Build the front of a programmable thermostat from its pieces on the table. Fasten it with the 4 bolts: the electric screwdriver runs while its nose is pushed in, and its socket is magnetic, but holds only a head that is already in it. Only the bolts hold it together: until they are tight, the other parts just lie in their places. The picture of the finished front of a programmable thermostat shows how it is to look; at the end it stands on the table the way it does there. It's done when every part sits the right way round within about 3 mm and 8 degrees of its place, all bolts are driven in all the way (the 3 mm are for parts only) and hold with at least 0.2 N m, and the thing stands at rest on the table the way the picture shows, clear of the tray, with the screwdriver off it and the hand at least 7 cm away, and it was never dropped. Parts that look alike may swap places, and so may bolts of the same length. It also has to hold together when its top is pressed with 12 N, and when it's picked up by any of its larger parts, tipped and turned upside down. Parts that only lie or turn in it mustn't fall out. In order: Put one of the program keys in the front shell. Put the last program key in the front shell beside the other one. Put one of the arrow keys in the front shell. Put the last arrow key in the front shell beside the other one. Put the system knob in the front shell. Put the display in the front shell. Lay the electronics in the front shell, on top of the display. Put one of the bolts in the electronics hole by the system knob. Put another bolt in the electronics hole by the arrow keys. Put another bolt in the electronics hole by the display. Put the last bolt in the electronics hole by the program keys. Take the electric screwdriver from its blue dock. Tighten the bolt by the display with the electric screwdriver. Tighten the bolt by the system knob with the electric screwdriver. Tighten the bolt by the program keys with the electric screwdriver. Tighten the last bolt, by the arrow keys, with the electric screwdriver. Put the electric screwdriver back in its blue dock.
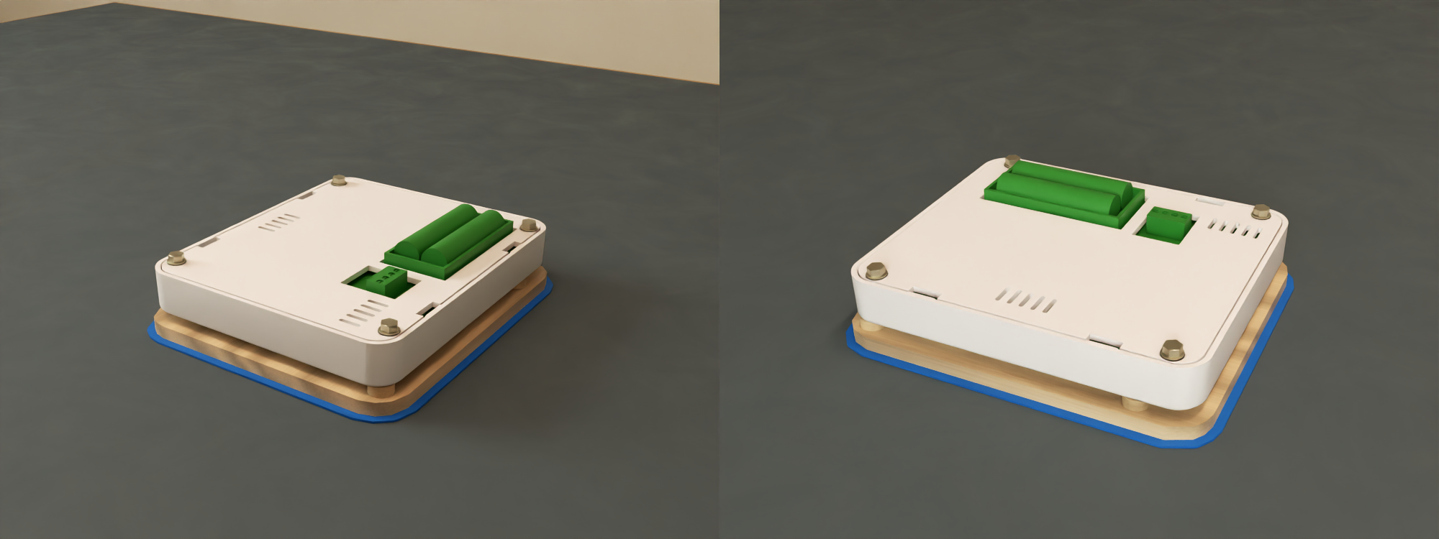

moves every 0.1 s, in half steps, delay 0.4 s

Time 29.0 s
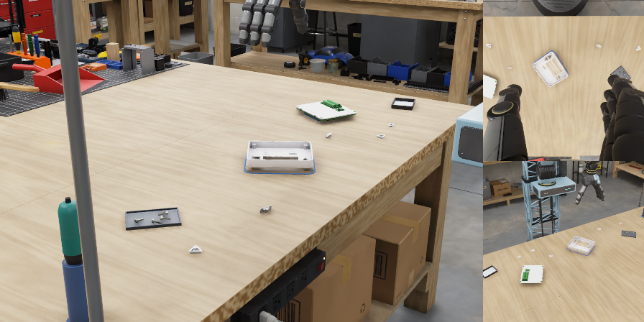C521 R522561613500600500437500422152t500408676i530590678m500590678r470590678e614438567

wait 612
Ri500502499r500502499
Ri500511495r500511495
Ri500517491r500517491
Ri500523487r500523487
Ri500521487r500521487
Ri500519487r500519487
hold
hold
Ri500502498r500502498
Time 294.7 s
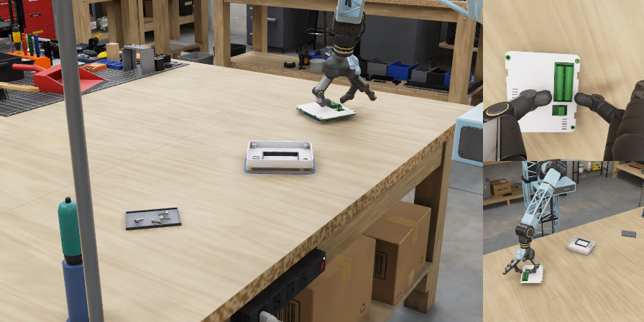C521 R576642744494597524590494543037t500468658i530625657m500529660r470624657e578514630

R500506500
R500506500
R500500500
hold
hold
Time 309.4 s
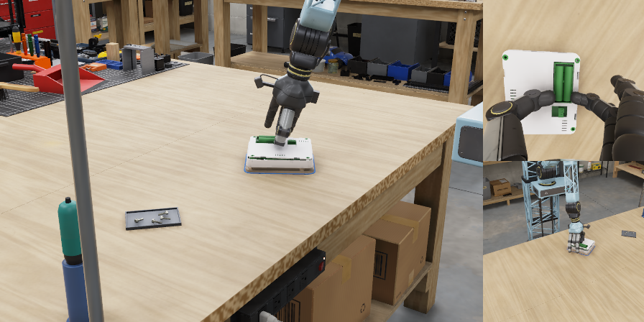C521 R525637644475596510508492599024t500474658i530594676m500522662r470597676e577469593

R502500501
R503500499
R504500497
hold
R501500498498502499500
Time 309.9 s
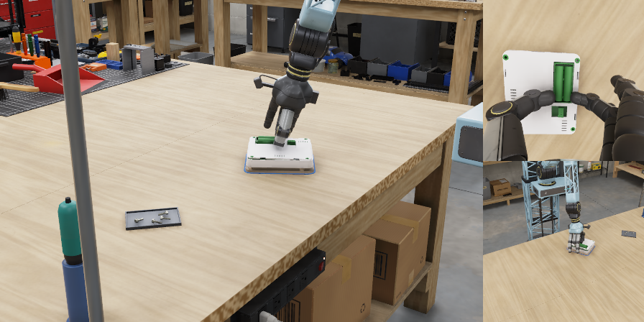C521 R524637645475596510508491599024t500474659i530594676m500522662r470597676e576470593

R500502500496502498500
R500502500496500498500
hold
hold
hold
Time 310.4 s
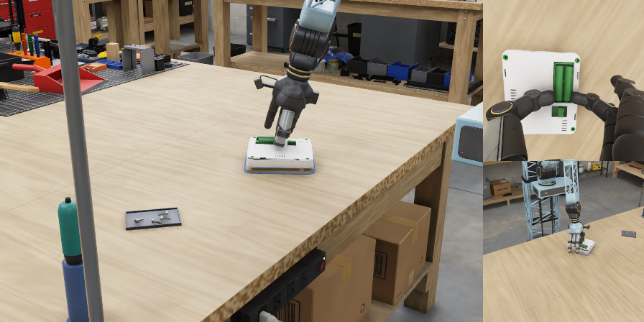C521 R524638645475596510509492599024t500474659i530594676m500522662r470597676e576470593

hold
hold
hold
hold
hold
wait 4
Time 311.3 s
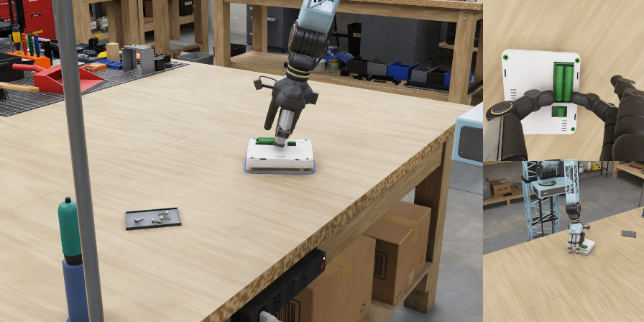C521 R524638645476597509508493599024t500474659i530594676m500522662r470597676e575471593

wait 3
R502500501496500498500m500475484
R501502503492498498500
R501504503492498498500
R503502499
R502502496m500475485
hold
R501502498498500499500
R501502503
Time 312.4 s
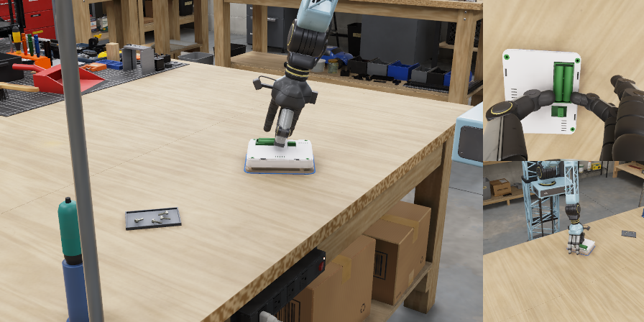C521 R524639645477597505507497600025t500474659i530594676m500522661r470597676e574472593

hold
R501502503
R500502500
R501502498
R500502496
hold
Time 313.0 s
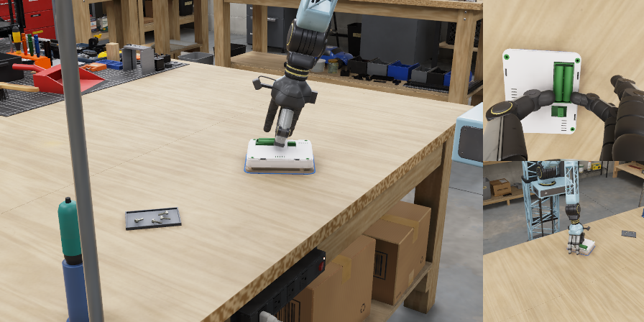C521 R524639645477597504507497600025t500474659i530594676m500522661r470597676e574472593

R500502500
R501502503
R500502504
hold
R499502502
R499502497
R500502496
hold
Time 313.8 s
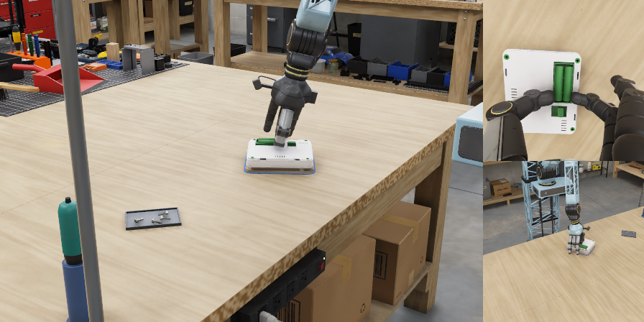C521 R524639645477597504507497600025t500474659i530594676m500522661r470597676e574472593

R498504499
R499504502
R499504502501500498500
R500504500
hold
hold
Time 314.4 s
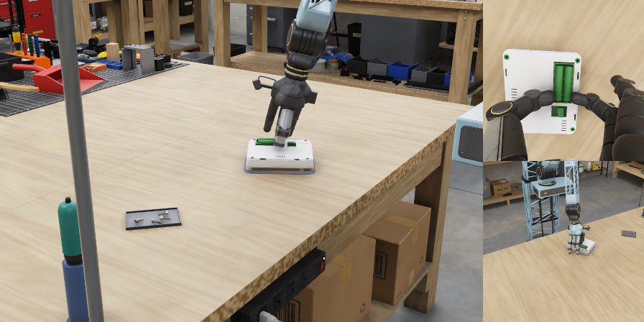C521 R524639645477597504507497600025t500474659i530594676m500522661r470597676e574472593

hold
hold
hold
hold
hold
hold
